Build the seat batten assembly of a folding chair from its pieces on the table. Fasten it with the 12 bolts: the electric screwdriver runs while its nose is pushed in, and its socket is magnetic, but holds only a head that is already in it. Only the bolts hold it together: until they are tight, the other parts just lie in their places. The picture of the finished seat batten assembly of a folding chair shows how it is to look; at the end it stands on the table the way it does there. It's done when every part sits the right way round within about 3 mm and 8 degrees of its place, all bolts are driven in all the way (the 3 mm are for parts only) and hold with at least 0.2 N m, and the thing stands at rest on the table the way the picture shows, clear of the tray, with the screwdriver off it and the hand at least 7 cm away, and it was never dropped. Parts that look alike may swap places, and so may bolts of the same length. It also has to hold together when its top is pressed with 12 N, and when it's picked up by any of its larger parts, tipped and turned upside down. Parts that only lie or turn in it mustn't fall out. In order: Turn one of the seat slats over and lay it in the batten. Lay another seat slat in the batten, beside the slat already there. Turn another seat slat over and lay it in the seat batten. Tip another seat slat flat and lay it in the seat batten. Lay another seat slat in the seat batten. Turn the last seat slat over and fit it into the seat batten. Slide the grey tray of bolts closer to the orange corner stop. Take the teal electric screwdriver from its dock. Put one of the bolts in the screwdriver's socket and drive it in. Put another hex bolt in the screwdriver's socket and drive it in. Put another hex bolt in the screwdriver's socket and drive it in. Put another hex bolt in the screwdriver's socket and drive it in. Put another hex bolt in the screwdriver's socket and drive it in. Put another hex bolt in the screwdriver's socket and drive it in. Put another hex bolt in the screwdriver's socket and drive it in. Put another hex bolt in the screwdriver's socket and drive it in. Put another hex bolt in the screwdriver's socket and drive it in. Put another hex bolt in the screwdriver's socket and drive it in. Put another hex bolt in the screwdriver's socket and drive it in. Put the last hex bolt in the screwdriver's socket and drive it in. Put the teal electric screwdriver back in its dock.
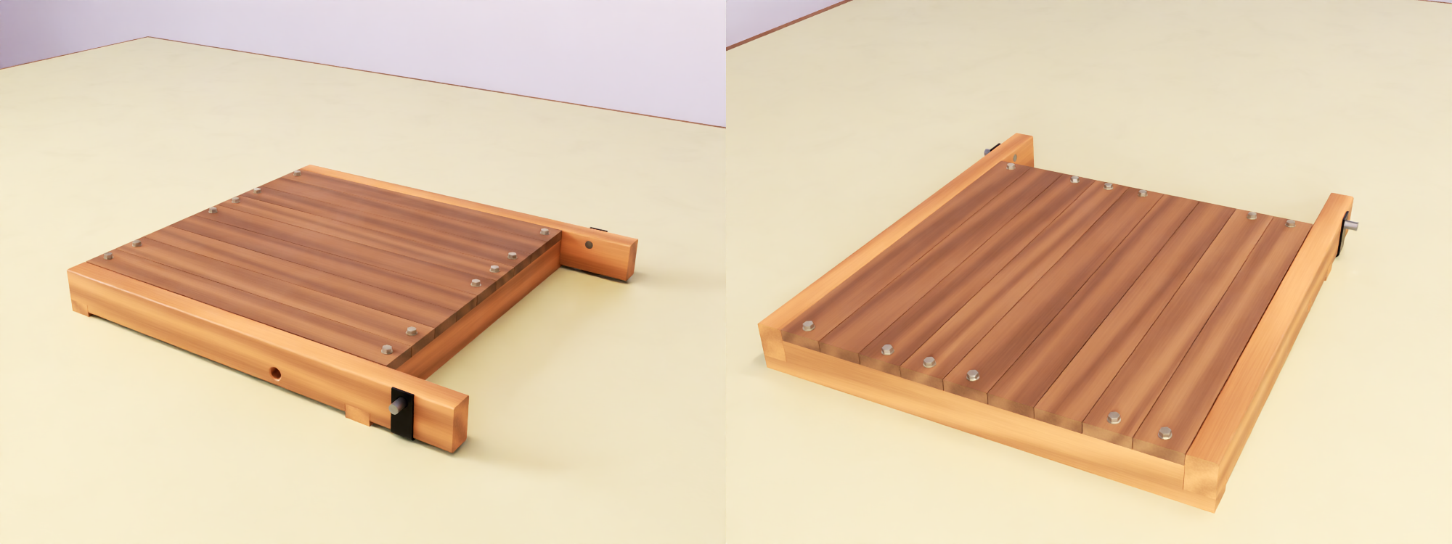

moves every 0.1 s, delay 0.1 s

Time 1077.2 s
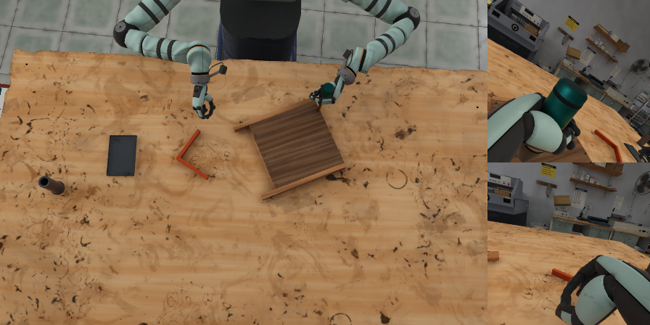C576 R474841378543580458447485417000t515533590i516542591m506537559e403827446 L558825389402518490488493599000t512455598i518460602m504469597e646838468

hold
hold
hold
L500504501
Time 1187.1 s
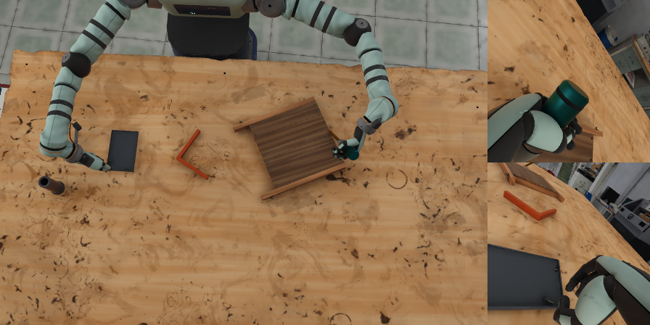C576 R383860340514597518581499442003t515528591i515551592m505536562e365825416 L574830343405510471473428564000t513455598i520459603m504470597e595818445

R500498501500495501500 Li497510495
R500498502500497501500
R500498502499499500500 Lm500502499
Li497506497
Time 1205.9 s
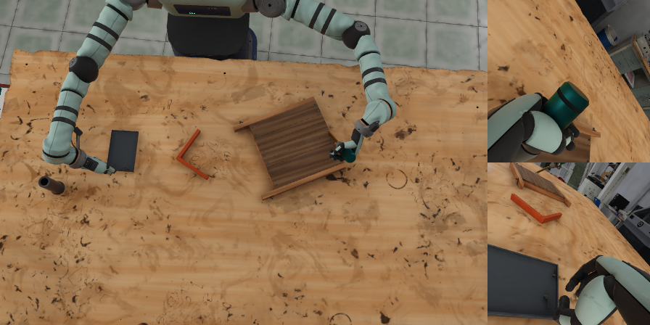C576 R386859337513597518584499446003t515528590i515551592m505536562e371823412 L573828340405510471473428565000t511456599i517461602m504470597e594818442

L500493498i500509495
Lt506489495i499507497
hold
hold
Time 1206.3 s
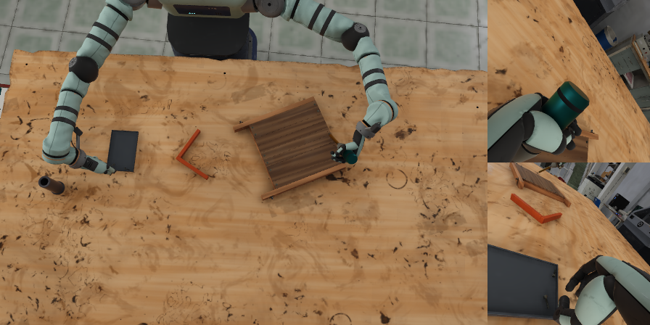C576 R386859337513597518584499446003t515528590i515551592m505536562e371823412 L573828339405509471473429565000t513455598i521461602m504470598e594818440

Li497506497
Lm500502498
Li496506497
Lt504490496i496507497
Lt504491496i497508496
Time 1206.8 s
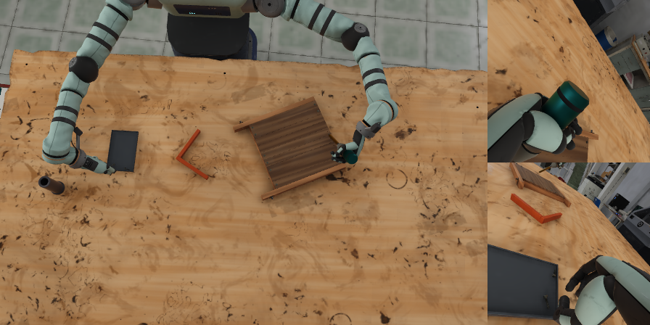C576 R386859337513597518584499446003t515528590i515551592m505536562e371823412 L573828339405509471473429565000t513455598i519459602m504470597e594818441

Li498510495m500502499
Lt505490495i497509495
Li498510495
Lt508489495i500511495
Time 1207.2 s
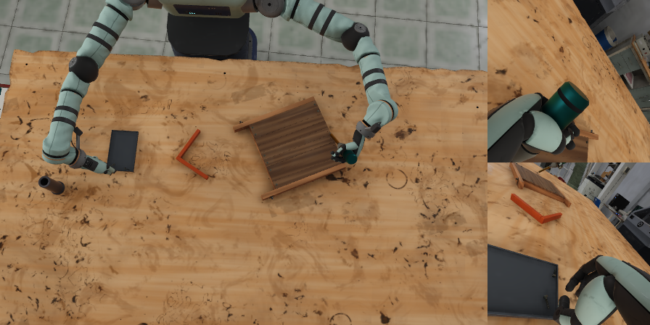C576 R386859337513597518584499446003t515528590i515551592m505536562e371823412 L573828339405509471473429565000t510455599i516460602m504470597e594818441

Lm499501500
Li499509496
Li497507496m500502499
Li496506497
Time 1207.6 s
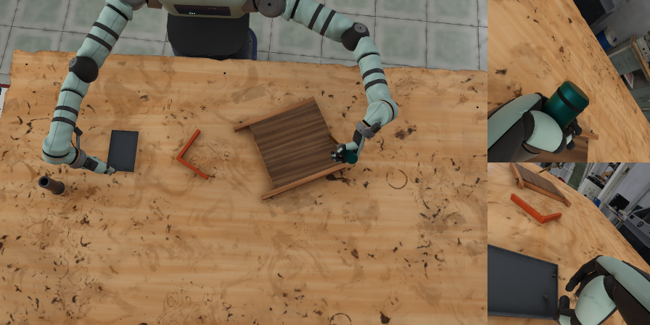C576 R386859337513597518584499446003t515528590i515551592m505536562e371823412 L573828339405509471473429565000t514455599i521461602m504469598e594818441

Lt504490495i497507497
Lt506490495i498510495
hold
Li497508496
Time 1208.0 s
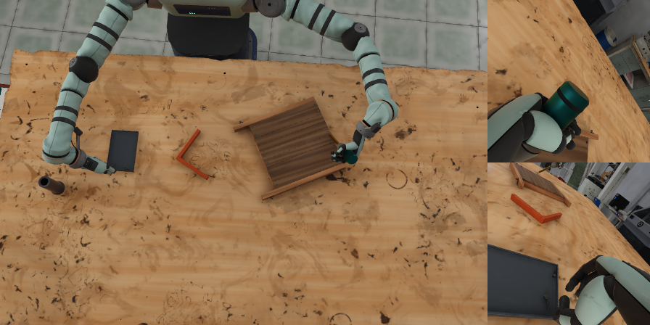C576 R386859337513597518584499446003t515528590i515551592m505536562e371823412 L573828339405509471473429565000t513455598i520460602m504469598e594818441

hold
hold
Li498510495
hold
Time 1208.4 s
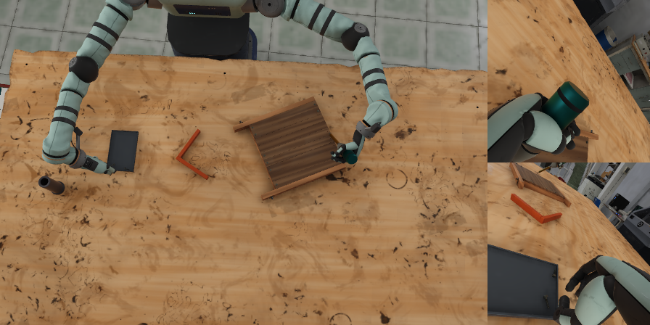C576 R386859337513597518584499446003t515528590i515551592m505536562e371823412 L573828339405509471473429565000t512455598i518460602m504469598e594818441

hold
Li497508496
hold
hold
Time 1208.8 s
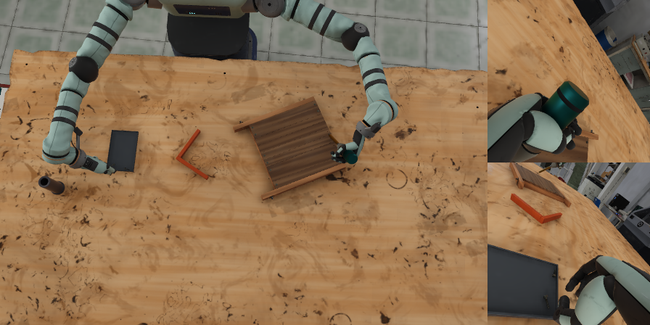C576 R386859337513597518584499446003t515528590i515551592m505536562e371823412 L573828339405509471473429565000t512455598i519460602m504469598e594818441

Li498509496
Li499510495
Li499510495
Li500511495
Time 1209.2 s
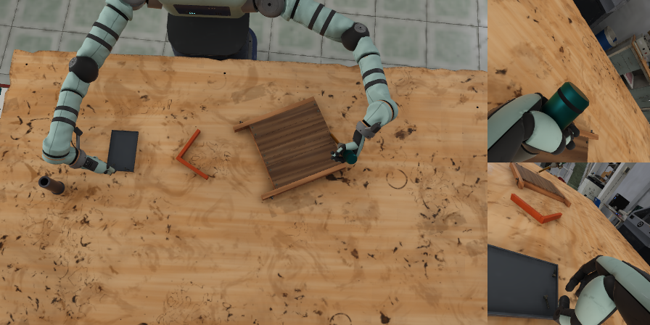C576 R386859337513597518584499446003t515528590i515551592m505536562e371823412 L573828339405509471473429565000t511455599i517460602m504470597e594818441

Li499509495
Li497507497
Li497506497
Li497507497
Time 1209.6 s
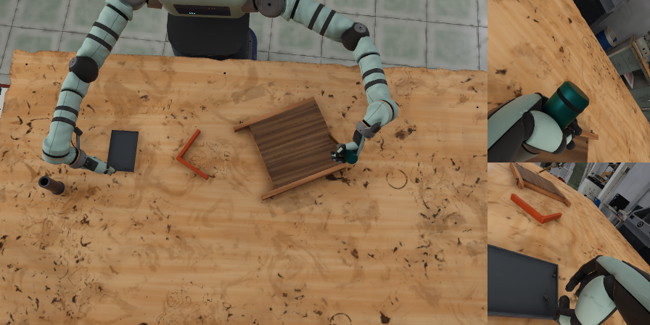C576 R386859337513597518584499446003t515528590i515551592m505536562e371823412 L573828339405509471473429565000t513455598i519460602m504469597e594818441

Li498509496
hold
Li498509495
hold
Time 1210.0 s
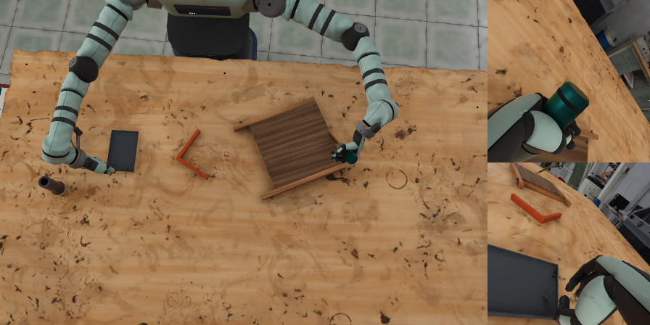C576 R386859337513597518584499446003t515528590i515551592m505536562e371823412 L573828339405509471473429565000t512455598i519460602m504469597e594818441

Li497508496
Li496505498
Li497506497
Lt506491496i498509496
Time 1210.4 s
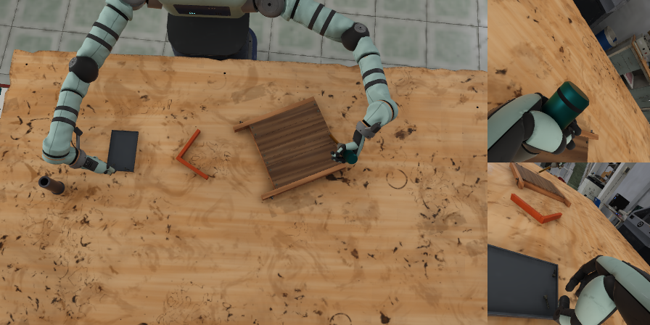C576 R386859337513597518584499446003t515528590i515551592m505536562e371823412 L573828339405509471473429565000t512455598i519460602m504469598e594818441

hold
hold
Li497508496
hold
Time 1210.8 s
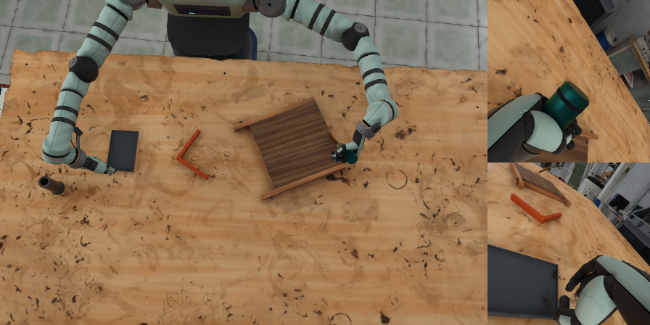C576 R386859337513597518584499446003t515528590i515551592m505536562e371823412 L573828339405509471473429565000t513455598i520460602m504469598e594818441

hold
hold
hold
hold
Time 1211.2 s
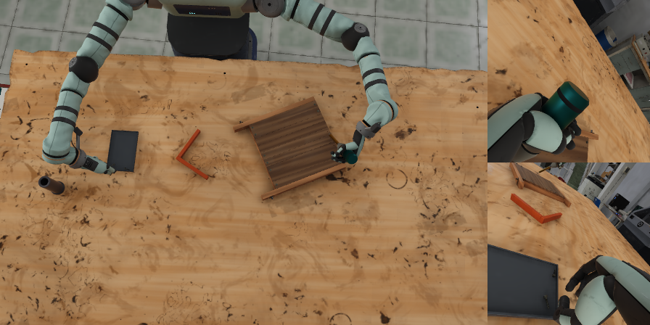C576 R386859337513597518584499446003t515528590i515551592m505536562e371823412 L573828339405509471473429565000t513455598i519460602m504469598e594818441

Li497509496
hold
Li497508496
Lt504491496i496507497
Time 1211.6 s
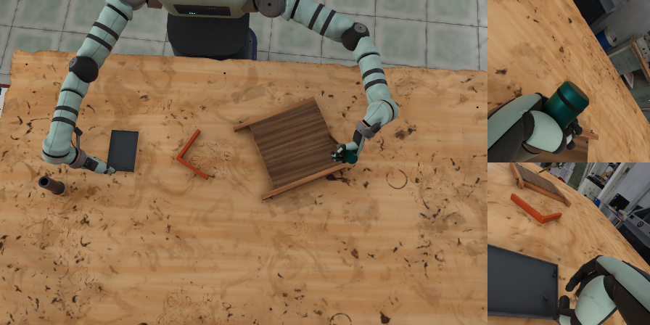C576 R386859337513597518584499446003t515528590i515551592m505536562e371823412 L573828339405509471473429565000t514455598i521461602m504469598e594818441

hold
hold
Li495507496
Li495508496
Li496509495
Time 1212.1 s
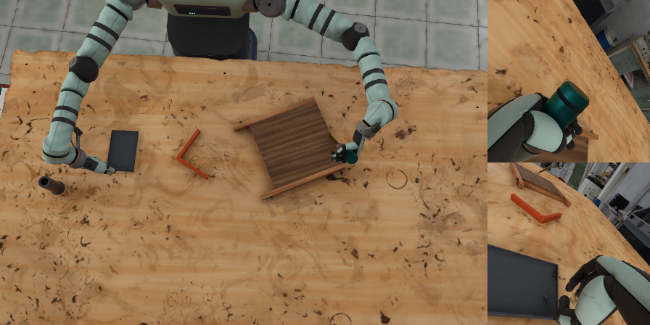C576 R386859337513597518584499446003t515528590i515551592m505536562e371823412 L573828339405509471473429565000t513455598i519460602m504469598e594818441

Li497510495
hold
hold
Li497508496
